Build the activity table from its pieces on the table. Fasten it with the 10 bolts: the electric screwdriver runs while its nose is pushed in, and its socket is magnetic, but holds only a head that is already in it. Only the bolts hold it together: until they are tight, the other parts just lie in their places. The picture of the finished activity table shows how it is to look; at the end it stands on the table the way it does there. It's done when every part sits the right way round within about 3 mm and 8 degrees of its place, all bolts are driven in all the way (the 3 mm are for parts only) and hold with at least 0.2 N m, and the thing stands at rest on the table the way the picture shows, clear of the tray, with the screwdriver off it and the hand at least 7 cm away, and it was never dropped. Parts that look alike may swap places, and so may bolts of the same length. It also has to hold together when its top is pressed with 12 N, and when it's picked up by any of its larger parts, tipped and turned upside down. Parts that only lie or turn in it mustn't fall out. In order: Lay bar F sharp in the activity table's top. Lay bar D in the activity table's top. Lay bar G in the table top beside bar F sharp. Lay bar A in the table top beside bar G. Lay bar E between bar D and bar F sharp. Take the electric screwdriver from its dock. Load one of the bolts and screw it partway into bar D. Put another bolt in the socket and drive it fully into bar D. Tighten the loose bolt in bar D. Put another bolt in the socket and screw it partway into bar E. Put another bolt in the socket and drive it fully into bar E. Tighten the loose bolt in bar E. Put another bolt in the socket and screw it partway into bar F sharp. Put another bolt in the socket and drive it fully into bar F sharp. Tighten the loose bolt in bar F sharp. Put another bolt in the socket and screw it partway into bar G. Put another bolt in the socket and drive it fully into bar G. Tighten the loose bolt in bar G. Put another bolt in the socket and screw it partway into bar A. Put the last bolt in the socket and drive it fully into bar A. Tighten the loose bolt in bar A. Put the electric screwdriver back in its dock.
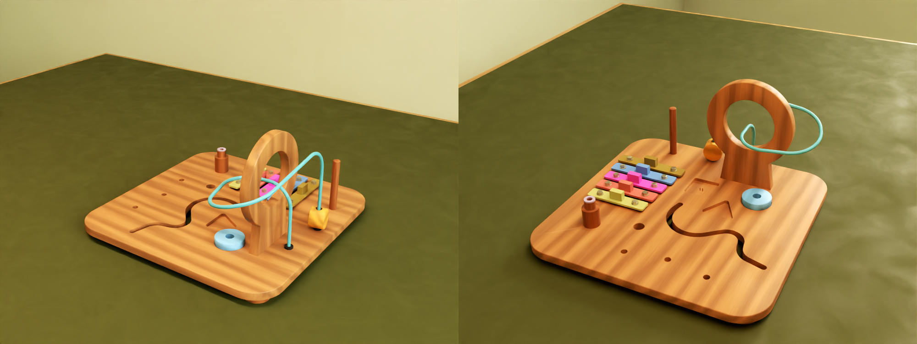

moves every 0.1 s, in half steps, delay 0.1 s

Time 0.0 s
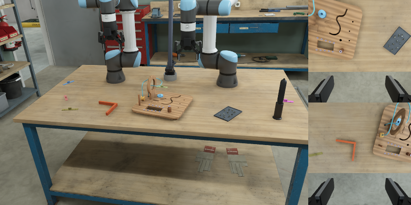C528 R435612620500600500598500478085 L537623591501600501598499478085

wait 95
R498502501500500500460 L502500499500500500460
R492508501500500500460 L511504502500500500460
R481518500500498500460 L525510504500500500460
R465534502500496500476 L545520507500500500487
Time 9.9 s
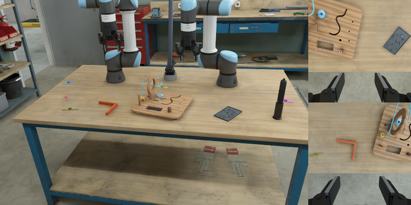C528 R434613620500600500598500478053 L538624591501600501598499478043

R448550504500496500500 L565530510
R433562503500496500500 L583534512500502500500
R429568502500494500500 L590538514
R427570503498494501500 L593540517
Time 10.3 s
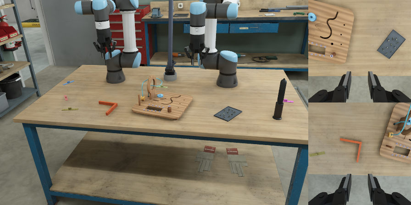C528 R421625621500600500598500482030 L554630594500600501597500477031

R425570506499494503500 L593538517
R425572506499494503500 L596538518499502498500
R425574504501494502500 L596540518
R423574504501494502500 L595540517
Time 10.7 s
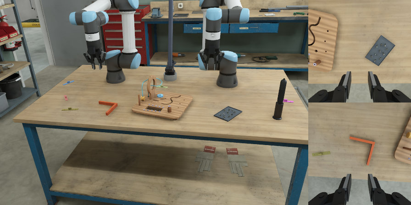C528 R407638622500600500599500486030 L572638597500600501597501477031

R423572504499494503500 L597540514
R422572503499494503500 L597540514499502498500
R424574502499494503500 L595538515
R425574504499494503500 L597538516
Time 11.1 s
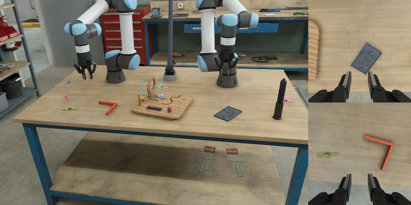C528 R391654622500600500600500490030 L593647600499600501597501476031

R427570503498494501500 L597538516
R426570501500494500500 L595540517
R426572501501494502500 L595540517501502497500
R426572501499494503500 L597542516
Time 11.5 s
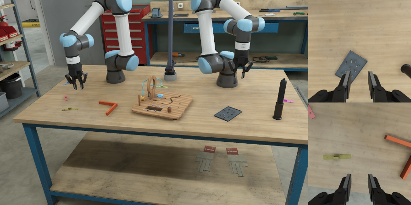C528 R374670623501600500600499495030 L614656604499600501597501475031

R430566502499494503500 L597542516
R443554501 L597542516499502498500
R456542501499496503500 L595540515
R471528502 L595540515
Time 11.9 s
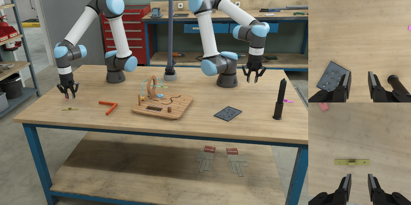C528 R360684624500600500600500499030 L635665608498600501597502474031

R484518502 L595540517
R491506499 L595540517
L595540515501502496500
L597542514
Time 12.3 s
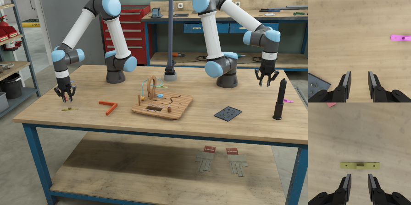C528 R355688624500600500600500500030 L658675611498600501596502473031

R502500499 L597540514
L592538513499502498500
L588536513
L574530511
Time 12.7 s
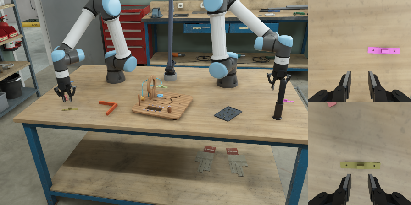C528 R355688624499600500600501500030 L675682614499600501596502472031

L560524508
L542516504
L525510504
L511504502
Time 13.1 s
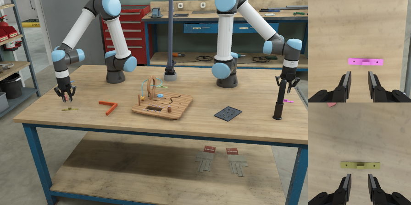C528 R355688624499600500600501500030 L689688616499600501596501472031

hold
hold
hold
hold
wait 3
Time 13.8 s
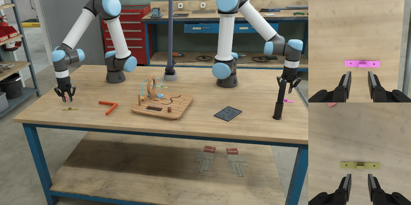C528 R355688624499600500600501500030 L689688616500600501596501472031

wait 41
R500504500 L502502499
R500512500 L504512499500502500500
R500522500 L506524498
R503532501500502500500 L505536496500502500500
R503538501 L507536495500504500500
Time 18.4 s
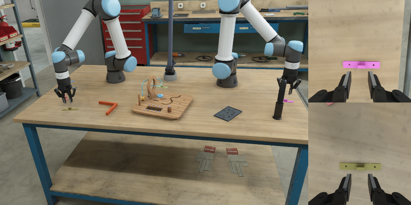C528 R355692624499600500600501500030 L690692616499600501596501471031

R500532500500502500500 L506530498
R500520500 L502522499
R500516500 L500518500
R500516500 L500516500
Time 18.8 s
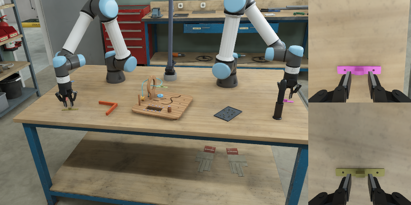C528 R356697624500600500600500499030 L691697615499600501595501469031

R500514500 L500514500
R501512502 L500512500
hold
hold
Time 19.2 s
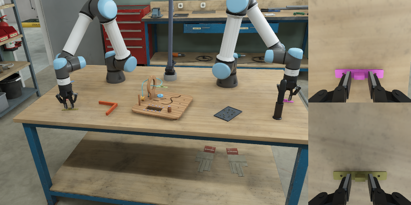C528 R356700624499600500600501499030 L691701615499600501595501469031

hold
R500500500500500500481 L500500500500500500480
hold
hold
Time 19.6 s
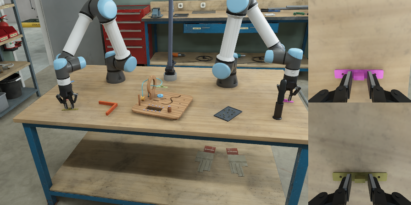C528 R356701624500600500600500499020 L691701616499600501595501469018

hold
hold
R500500500500500500493 L500500500500500500493
hold
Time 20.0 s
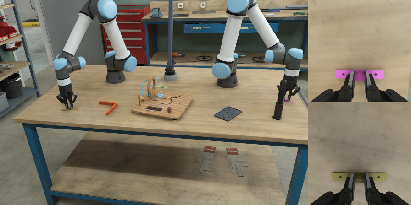C528 R356701624500600500600500499017 L691701615499600501595501469017

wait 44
R500492500
R500480500
R507466495
R517458494500498500500
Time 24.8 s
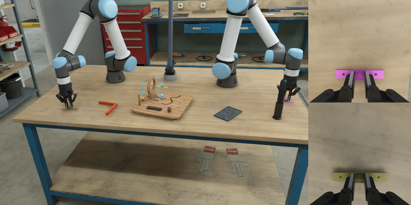C528 R356698624500600500600500499017 L691701615499600501595501469017

R539462486500492500500
R562476478502488499500
R579486471502486499500
R590488467500482500500
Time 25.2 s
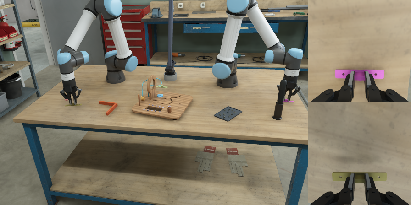C528 R366691620499600500600501505017 L691701615499600501595501469017

R597490467500480500500
R597490469499480498500
R597492469499478498500
R600492470499478498500
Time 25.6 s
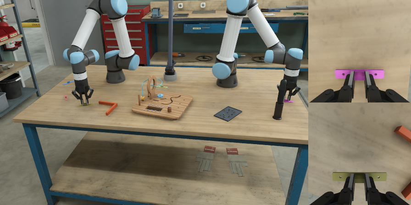C528 R387689613499600500598501520017 L691701615499600501595501469017

R598494471499478498500
R596494472499476498500
R599494473499474498500
R599494475499474498500
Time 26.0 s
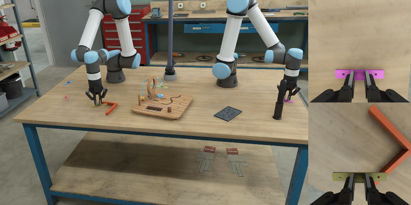C528 R408688607499600500593501537017 L691701615499600501595501469017

R598496477499472498500
R599498479500472500500
R599496479500472500500
R599498481499470498500
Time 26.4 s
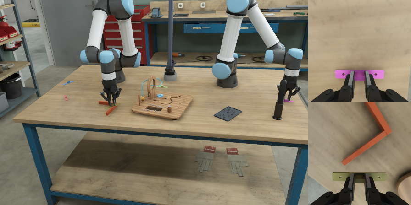C528 R430687602499600500583501555017 L691701615499600501595501469017

R601498485499470498500
R598498490499470498500
R599500498499468498500
R600500506499468498500
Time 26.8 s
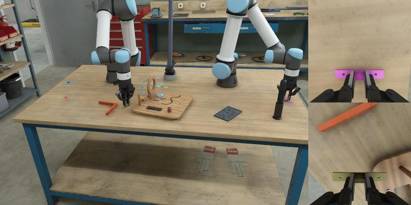C528 R455686599499600500566500575017 L691701615499600501595501469017

R593504517499470498500
R582506528499472498500
R565506534499476498500
R548504534500482500500
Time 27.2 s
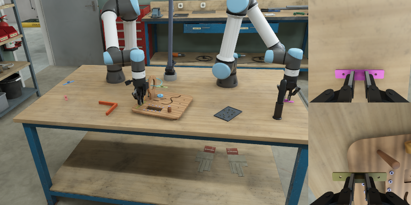C528 R473687604499600500549501587017 L691701615499600501595501469017

R531504527500488500500
R519502518500492500500
R510502511
hold
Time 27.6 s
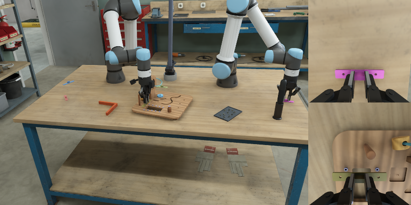C528 R478688609499600499543501590017 L691701615499600501595501469017

hold
hold
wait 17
R498508501
R499516503
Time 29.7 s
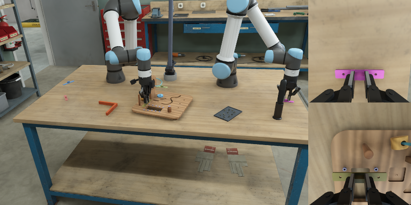C528 R478688609499600499543501590017 L691701615499600501595501469017

R499518503502498499500
R500514500
R500512500
R502512499
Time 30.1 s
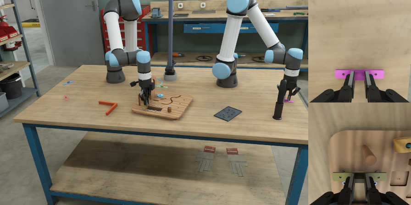C528 R478692609500600501542500591017 L691701615499600501595501469017

R502510499
R500508500
R500504500
R500504500
